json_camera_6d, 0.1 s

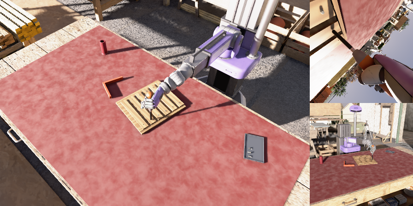R -81 -1 1202, -99 8 10, 3 90 -44, 0, tips 36 66 101, 19 32 74, 5 28 74, -8 26 68, -20 27 68. Base. Camera 1092, 0 -63 -77
{"arm": {"position": [-0.081, -0.001, 1.202], "rotation": [0.125, 0.431, 0.894, 0.028, 0.899, -0.437], "gripper": 0.000, "thumb": [0.036, 0.066, 0.101], "index": [0.019, 0.032, 0.074], "middle": [0.005, 0.028, 0.074], "ring": [-0.008, 0.026, 0.068], "little": [-0.020, 0.027, 0.068]}, "base": [0.000, 0.000, 0.000]}

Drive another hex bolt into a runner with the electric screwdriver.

{"arm": {"position": [-0.081, -0.001, 1.203], "rotation": [0.125, 0.427, 0.895, 0.027, 0.901, -0.434], "gripper": 0.000, "thumb": [0.034, 0.069, 0.099], "index": [0.019, 0.031, 0.064], "middle": [0.006, 0.028, 0.072], "ring": [-0.009, 0.029, 0.053], "little": [-0.018, 0.027, 0.052]}, "base": [0.000, 0.000, 0.000]}
